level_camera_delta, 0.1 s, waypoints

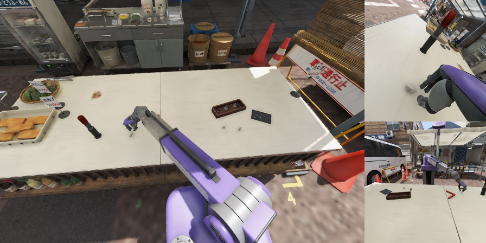R -354 846 545, 0 100 -1, -98 0 19, 14, tips 16 33 122, 24 62 123, 6 62 123, -9 31 78, -18 32 70. Base. Head -5 54. Camera 1653, 0 81 59, 100 0 0

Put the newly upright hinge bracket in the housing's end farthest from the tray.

R496500480501500500501t500500500i500500500m500500500r500500499l501499500 B500501500
